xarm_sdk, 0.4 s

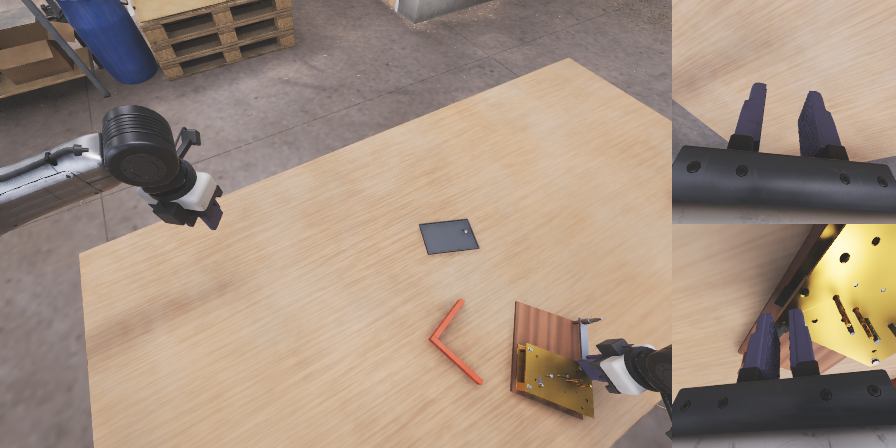R 236 -541 59, 1 0 -100, -39 92 0, 13. L 451 251 274, 0 1 -100, -12 -99 -1, 32. Base. Head 2 62. Camera 224 2 688, 47 2 -88, 3 -100 0
right.set_servo_cartesian([235.9, -540.6, 59.1, 180.0, 0.4, -157.2])
right.set_gripper_position(113)
left.set_servo_cartesian([451.3, 250.6, 273.6, -179.6, -0.1, -7.0])
left.set_gripper_position(291)
base.move(0.0, 0.0, 0.0)
head.move(2.0, 62.1)

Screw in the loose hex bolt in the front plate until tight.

right.set_servo_cartesian([235.5, -540.4, 58.9, 179.8, 0.1, -105.8])
left.set_servo_cartesian([451.2, 250.6, 274.9, -179.6, -0.1, -7.0])
head.move(1.8, 62.0)
